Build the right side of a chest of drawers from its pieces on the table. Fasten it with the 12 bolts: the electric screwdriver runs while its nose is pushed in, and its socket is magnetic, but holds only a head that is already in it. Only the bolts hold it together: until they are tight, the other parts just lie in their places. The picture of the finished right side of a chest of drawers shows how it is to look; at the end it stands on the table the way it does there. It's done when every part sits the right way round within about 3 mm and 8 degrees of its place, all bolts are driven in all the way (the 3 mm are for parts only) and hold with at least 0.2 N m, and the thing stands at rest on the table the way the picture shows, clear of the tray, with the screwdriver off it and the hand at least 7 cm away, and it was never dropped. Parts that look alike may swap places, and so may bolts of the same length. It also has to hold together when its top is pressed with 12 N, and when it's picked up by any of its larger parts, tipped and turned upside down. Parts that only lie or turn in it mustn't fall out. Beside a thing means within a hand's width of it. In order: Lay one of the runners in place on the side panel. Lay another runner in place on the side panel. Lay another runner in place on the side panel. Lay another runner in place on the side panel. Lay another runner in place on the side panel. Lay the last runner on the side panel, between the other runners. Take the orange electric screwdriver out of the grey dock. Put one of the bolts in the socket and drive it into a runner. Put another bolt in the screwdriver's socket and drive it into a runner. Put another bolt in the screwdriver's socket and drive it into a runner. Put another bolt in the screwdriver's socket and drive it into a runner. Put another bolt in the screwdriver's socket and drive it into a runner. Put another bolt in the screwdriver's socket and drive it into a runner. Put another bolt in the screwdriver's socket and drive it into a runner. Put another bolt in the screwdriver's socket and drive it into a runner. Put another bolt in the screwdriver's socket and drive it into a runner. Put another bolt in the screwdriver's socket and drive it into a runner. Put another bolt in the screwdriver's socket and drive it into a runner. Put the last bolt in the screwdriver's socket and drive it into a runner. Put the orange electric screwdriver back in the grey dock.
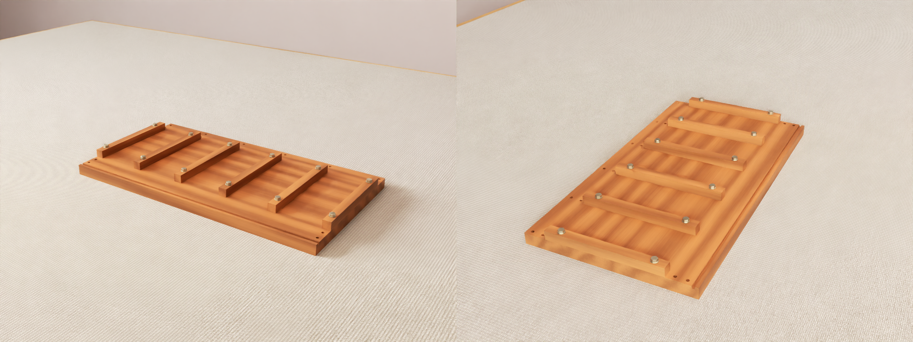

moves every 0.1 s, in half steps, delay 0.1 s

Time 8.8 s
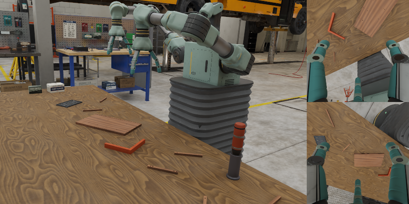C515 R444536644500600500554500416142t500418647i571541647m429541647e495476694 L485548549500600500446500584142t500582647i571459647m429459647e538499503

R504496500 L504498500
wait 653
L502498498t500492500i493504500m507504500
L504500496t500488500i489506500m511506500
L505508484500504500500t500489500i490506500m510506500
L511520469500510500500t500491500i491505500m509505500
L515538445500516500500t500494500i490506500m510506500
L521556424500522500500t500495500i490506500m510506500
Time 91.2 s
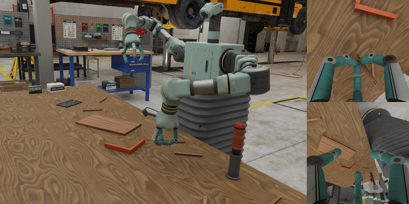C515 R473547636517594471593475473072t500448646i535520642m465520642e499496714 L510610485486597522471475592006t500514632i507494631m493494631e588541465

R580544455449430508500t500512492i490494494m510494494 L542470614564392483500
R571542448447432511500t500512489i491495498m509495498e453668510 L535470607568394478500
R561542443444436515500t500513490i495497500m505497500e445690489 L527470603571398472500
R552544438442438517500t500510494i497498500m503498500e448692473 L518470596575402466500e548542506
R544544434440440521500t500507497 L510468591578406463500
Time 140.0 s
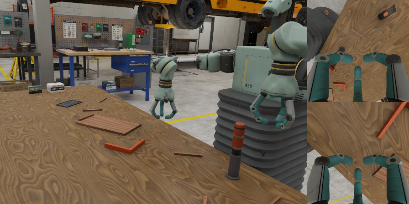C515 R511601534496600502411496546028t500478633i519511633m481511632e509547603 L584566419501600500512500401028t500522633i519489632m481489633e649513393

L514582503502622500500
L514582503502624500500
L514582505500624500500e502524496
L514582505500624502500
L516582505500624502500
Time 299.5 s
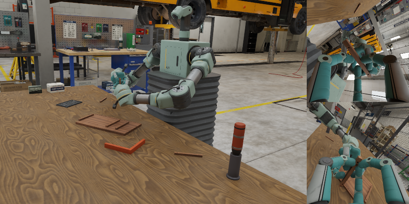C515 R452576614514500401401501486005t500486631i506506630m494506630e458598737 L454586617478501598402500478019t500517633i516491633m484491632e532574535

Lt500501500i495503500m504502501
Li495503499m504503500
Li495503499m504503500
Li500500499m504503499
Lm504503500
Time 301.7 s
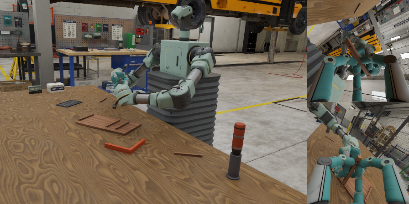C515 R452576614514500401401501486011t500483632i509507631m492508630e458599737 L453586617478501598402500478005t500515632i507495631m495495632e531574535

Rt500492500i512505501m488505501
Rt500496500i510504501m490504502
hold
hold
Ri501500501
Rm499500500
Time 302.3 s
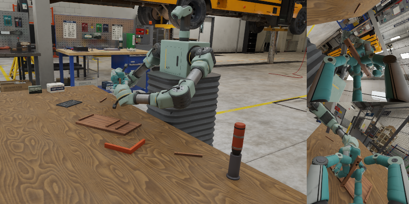C515 R452576614514500401401501486033t500475632i521513632m479513632e458599737 L454586617478501598402500478005t500515632i507495631m495495632e531574535

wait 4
R502498502
R501496506
R498498522
R496498542502500502500t500502500i498499500m501499500
R488502569510500503500i498498499 L502498498498500500500
R480508593524500504500t500504498i494496496m505496497 L500500498494500501500
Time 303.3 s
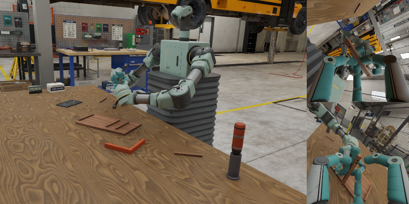C515 R451576616514500401401501486033t500476632i521512633m479513632e458597740 L453586617478501598402500478005t500515632i507495631m495495632e531574535

R467518606547500508500t500507497i491494494m509494495 L491508489482500504500
R456528609571500510500t500508496i490494494m510494494 L478516478463502507500
R447540606593498514500t500498502i503502503m498501503 L463530463441506513500
R439546603607500515500 L448544447418510515500
R435550603613502516500t500495503 L439554436400516517500
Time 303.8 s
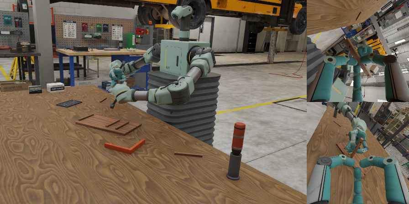C515 R445582635514532406401500485014t500483629i512507628m487507628e454574758 L451589615479515597402494480005t500515632i507495631m495495632e528568534

R433550601615502518500 L432558430390522519500
R435552599617502518500m499501500 L428560427384528516500
R438552595617502518500 L424564427383534512500
R444546585607502515500 L424566427383538508500
R452538572593502514500 L426568427383542502500
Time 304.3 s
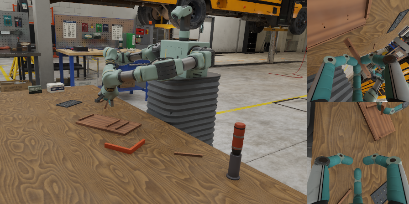C515 R432594656506589455401500486028t500478632i519511632m481511633e440557750 L438603601487573567403477506005t500515632i507495631m495495632e511542540

R467526553569500510500 L431568434394542499500
R481516532546500506500 L442566447410536494500
R493508515 L459558462434528494500
R499502506 L476548478458518496500
R502500500 L491534489
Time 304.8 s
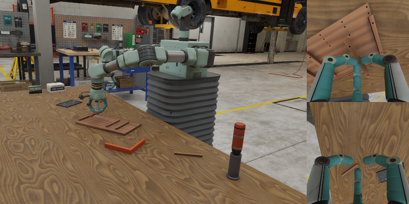C515 R424601668500600498401500486028t500478632i519511632m481511632e432551738 L425617587498600510409494542005t500515632i507495631m495495632e490533566

L498522496
L502512498
hold
hold
hold
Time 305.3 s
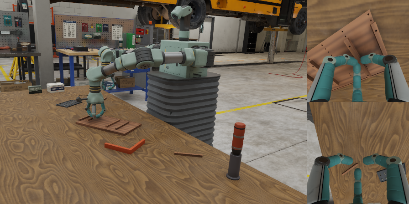C515 R424601668500600500401500486028t500478632i519511632m481511632e431551738 L423623585499600500411499546005t500515632i507495631m495495632e488536572

hold
hold
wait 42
L504500500496498496500
L504504500489494489500
L506506503487494487500
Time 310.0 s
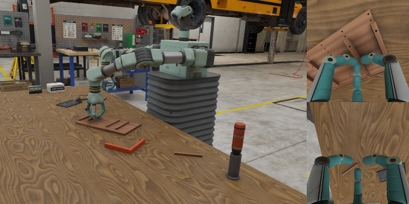C515 R424601668500600500401500486028t500478632i519511632m481511632e432551738 L423623585500600500411500546005t500515632i507495631m495495632e488536572

Le487532539
Re498504496 L506502503
L504502500
hold
L504504498
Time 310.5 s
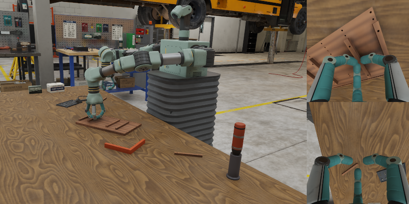C515 R424601668500600500401500486028t500478632i519511632m481511632e432551738 L423625586505600495410507543005t500515632i507495631m495495632e486540577

hold
L504502500
L504502500
L504502500
L504502500
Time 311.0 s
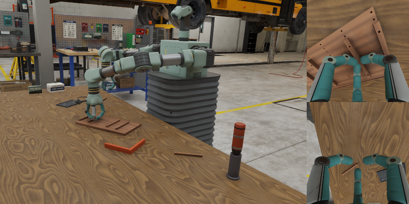C515 R424601668500600500401500486028t500478632i519511632m481511632e432551738 L423625586505600495410507543005t500515632i507495631m495495632e486542577

L504502500
hold
L504496500
hold
hold
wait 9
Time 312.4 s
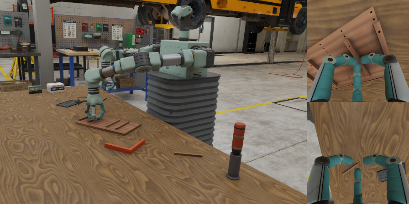C515 R424601668500600500401500486028t500478632i519511632m481511632e432551737 L423625586505600495410507543005t500515632i507495631m496495632e486542578

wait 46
Lt500494497i493505495m507506494
L504496498500498500500t500498499i497502498m503502498
Lt500501500i501500500m499500500
Lt500502500i502499500m498499500
Lt500503500i503498500m497499500
Lt500504500i504498500m497498500
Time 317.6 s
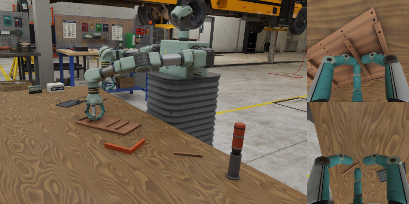C515 R424601668500600500401500486028t500478632i519511632m481511632e432551738 L423625585505600495410507543009t500517633i509494632m494494632e486542578

Lt500506500i507497501m489495500
Lm490496500
Li505498501m492498500
Lt500502500
hold
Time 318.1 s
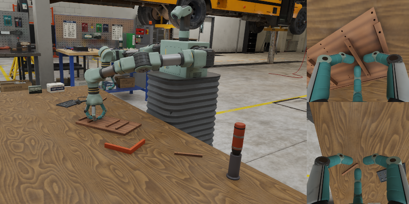C515 R424601668500600500401500486028t500478632i519511632m481511632e432551737 L423625585505600495410507542024t500523632i515491632m484490632e486542578

hold
Lt500499500
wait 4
L506494501
L506492501
L506480501
L504470500t500498500
L504468500t500497500
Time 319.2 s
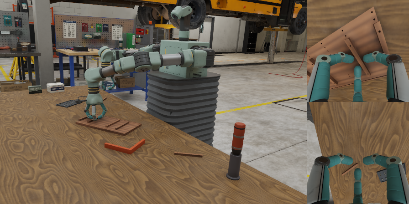C515 R424601668500600500401500486028t500478632i519511632m481511632e432551737 L423624586505600495410507543026t500523632i517490633m483490632e486541577

L504476500
L506486501
hold
hold
hold
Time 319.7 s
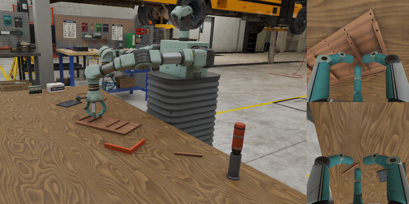C515 R424601668500600500401500486028t500478632i519511632m481511632e432551737 L423621586505600495410507542024t500520632i517490633m483490632e486538576

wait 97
L504496500t500502500i502499500m498499500
L504494500
L504490500
L508476497
L515462493500496500500
L532452479500488502500
L551452464500480502500
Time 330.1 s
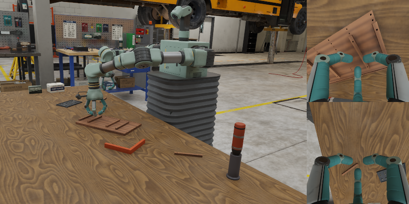C515 R424601668500600500401500486028t500478632i519511632m481511632e432551737 L424617585505600495409507542028t500522632i519489633m481489632e486536575

L575464444500468504500
L592478430500458504500
L605490419500452504500
L612498415500450504500
L616500414500448502500
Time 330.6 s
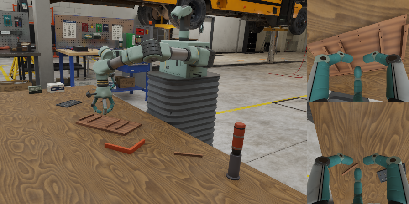C515 R424601668500600500401500486028t500478632i519511632m481511632e431551737 L437612575504600495403505522028t500522632i519489633m481489632e496526557

L618502414500448502500
L616502414500446502500
L616502414500446504500
L616502414500446502500
L614502412500448502500
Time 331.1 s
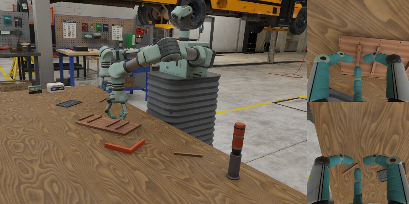C515 R424601668500600500401500486028t500478632i519511632m481511632e432551738 L461613557503600496401502484028t500522632i519489633m481489632e516522537

L614504412500448502500
L614506414500448502500
L614506414500448504500
L614504414500448504500e629520451
L616504414500448502500
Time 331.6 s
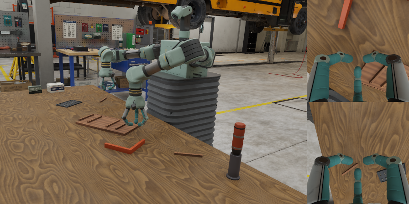C515 R424601668500600500401500486028t500478632i519511632m481511632e432551738 L482614539502600497413500450028t500522632i519489633m481489632e539522524

L616502414500446502500
L614504414500448502500e631530475
L614502414500446502500
L614504414502448502500
L614502414502448502500
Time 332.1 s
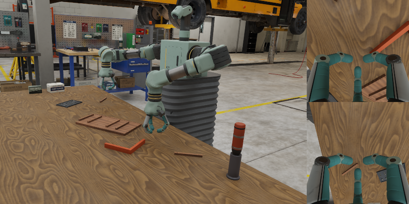C515 R424601668500600500401500486028t500478632i519511632m481511632e432551738 L504615522501600498436499423028t500522632i519489633m481489632e565527517

L614502414500448502500
L614500414500448502500
L612502415500448500500
L607502419502450500500e589530518
L592502432500458500500
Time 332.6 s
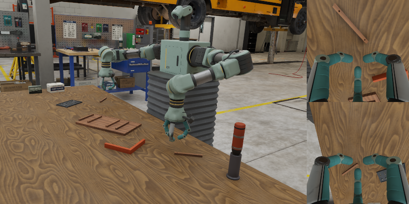C515 R424601668500600500401500486028t500478632i519511632m481511632e432551738 L524616507500600499464499407028t500522632i519489633m481489632e589531518

L573502446500466500500
L549498466500478500500
L528498480500486500500
hold
hold
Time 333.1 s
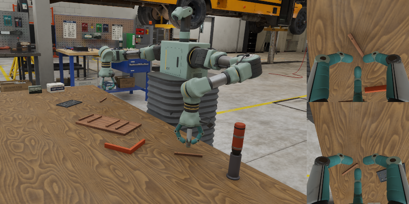C515 R424601668500600500401500486028t500478632i519511632m481511632e431552737 L538617496500600500486500401028t500522632i519489633m481489632e600535521

hold
L502496502
hold
L502496502
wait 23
L502498502
L502500502
L502506500
L502518500
L502530498
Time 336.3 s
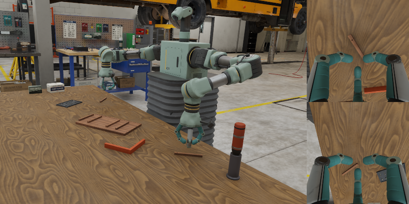C515 R424601668500600500401500486028t500478632i519511632m481511632e431552737 L538617496500600500486500401028t500522632i519489633m481489632e601536521

L504542498
L502544498
L502542498
L502532500
L502524500
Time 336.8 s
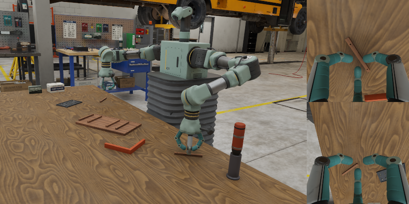C515 R424601668500600500401500486028t500478632i519511632m481511632e431552737 L538625495500600500486500401028t500522632i519489633m481489632e598537520

L502514502
hold
L502502502
hold
hold
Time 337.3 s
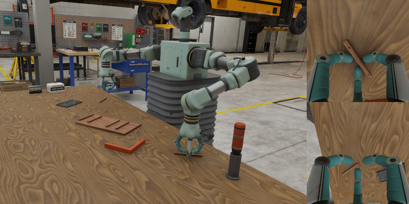C515 R424601668500600500401500486028t500478632i519511632m481511632e431552737 L539628495500600500486500401028t500522632i519489633m481489632e597538520

Lt500495500i496502500m503502500
Li496503500m504502500
Lt500495500i496503500m504502500
Lt500496500i496503500m504502500
Lt500497500i496502500m504503500
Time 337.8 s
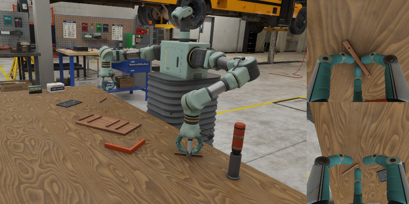C515 R424601668500600500401500486028t500478632i519511632m481511632e431552737 L539629495500600500486500401019t500517632i515492633m484491632e597538520

Lt500497500i496502500m504503500
Lt500502500i501500500m504503500
Li501500500m504503500
Lm505503500
Lt500499499i499501499m501501499
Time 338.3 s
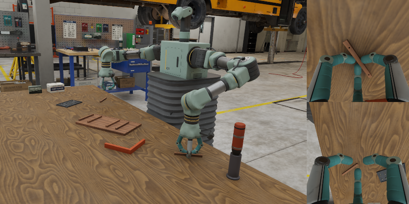C515 R424601668500600500401500486028t500478632i519511632m481511632e431552737 L539629495500600500486500401014t500517633i513492633m490494633e597538520

Lt500495498i495503497m503502497
Lt500492496i491505494m506504494
Lt500491495i490506493m508506493
Li493505495
Lt500492496i494506495m507507494
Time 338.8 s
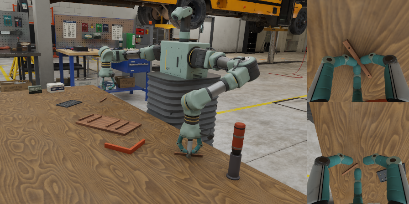C515 R424601668500600500401500486028t500478632i519511632m481511632e431552737 L539629495500600500486500401006t500515632i507494630m494494631e597538520

hold
hold
hold
Lt500492495
hold
hold
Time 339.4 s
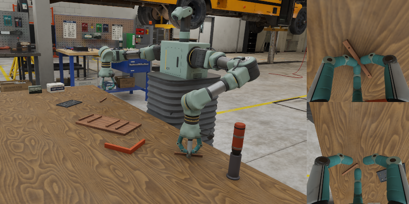C515 R424601668500600500401500486028t500478632i519511632m481511632e431552737 L539629495500600500486500401006t500515632i507494630m494494631e597538520

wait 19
Lm506507495
hold
L502494502
L502492502
L500476502m506506494
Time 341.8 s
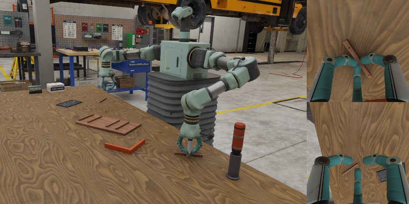C515 R424601668500600500401500486028t500478632i519511632m481511632e431552737 L539629495500600500486500401006t500515632i507494630m494494631e597538520

L500458504500502500500
L489438513500512500500
L478426524500524500500
L454430544500546500500
L434442563500566500500
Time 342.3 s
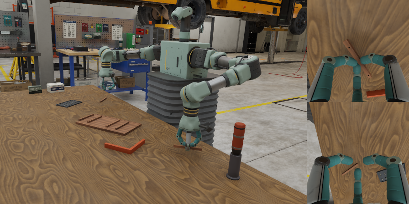C515 R424601668500600500401500486028t500478632i519511632m481511632e431552737 L537620497500600500479500402006t500515632i507494630m494494631e599537521

L415460581500584500500
L406472590500594500500
L399476596500600500500
L399476598500602500500
L399476600500604500500
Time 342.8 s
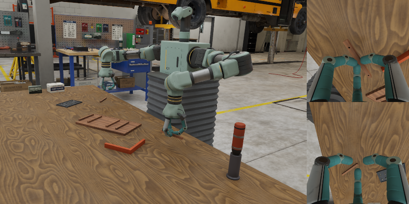C515 R424601668500600500401500486028t500478632i519511632m481511632e431552737 L520613512500600499429500429006t500515632i507494630m494494631e589533518

L399478600500604500500
L399480602500602500500
L397480601500602500500
L399480600502600502500
L401482596502598502500
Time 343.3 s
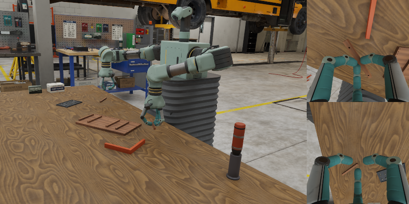C515 R424601668500600500401500486028t500478632i519511632m481511632e431552737 L500609531500600499400500491006t500515632i507494630m494494631e568528517

L414490585502586500500e387480524
L430500570500572500500
L451512550500550500500
L471518530500530502500
L489520515
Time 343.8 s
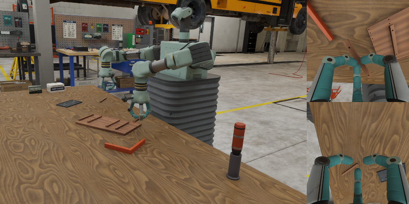C515 R424601668500600500401500486028t500478632i519511632m481511632e431553737 L485608545500600500408500540006t500515632i507494630m494494631e547524521

L498514504
hold
hold
L502500500500500500500
hold
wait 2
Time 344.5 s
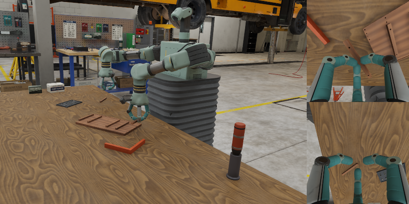C515 R424601668500600500401500486028t500478632i519511632m481511632e431553738 L484611547499600500411499545006t500515632i507494630m494494631e545526522

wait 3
B500495501
B501483502
B502470503
L495494510 B502465503
B502472502
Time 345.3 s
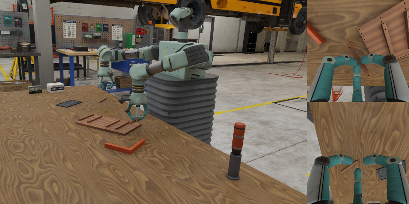C515 R420600673500600500401500485028t500478632i519511632m481511632e428553742 L480612552499600500410499544006t500515632i507494630m494494631e542526526

hold
hold
hold
hold
hold
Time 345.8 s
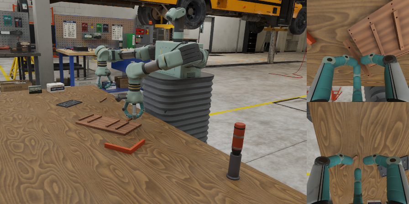C515 R417600676500600500401500485028t500478632i519511632m481511632e422553746 L478612555499600500410499544006t500515632i507494630m494494631e539526532

hold
hold
hold
hold
hold
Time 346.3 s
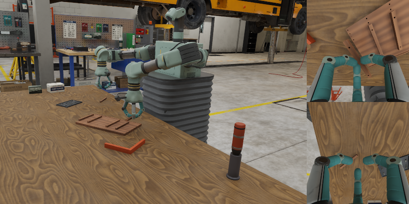C515 R416601678500600500401500485028t500478632i519511632m481511632e423553747 L476611557499600500410500544006t500515632i507494630m494494631e538526532

hold
hold
hold
hold
hold
